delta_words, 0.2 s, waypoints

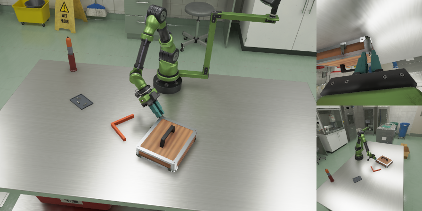R 37 1019 1158, 56 74 -38, 58 -1 82, 15. Camera 1092, 2 64 77, 100 -3 0

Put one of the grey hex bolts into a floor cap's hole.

R left 4 up 9 away 2 tipaway 0 open 15
